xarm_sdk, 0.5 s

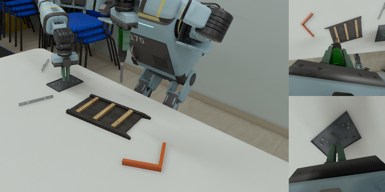R 428 -211 797, 0 -1 -100, -91 41 0, 7. L 479 180 1090, 0 0 -100, -35 -94 0, 31. Base. Camera 1222 830 1461, -70 -51 -50, -62 78 8
right.set_servo_cartesian([428.4, -211.2, 797.3, -179.9, -0.4, -114.0])
right.set_gripper_position(55)
left.set_servo_cartesian([478.9, 179.6, 1090.2, -179.8, 0.0, -20.3])
left.set_gripper_position(240)
base.move(0.0, 0.0, 0.0)

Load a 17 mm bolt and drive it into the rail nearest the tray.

right.set_servo_cartesian([429.3, -211.3, 784.3, -179.9, -0.4, -114.0])
right.set_gripper_position(66)
left.set_servo_cartesian([478.8, 179.5, 1091.1, -179.8, 0.1, -20.3])
left.set_gripper_position(0)
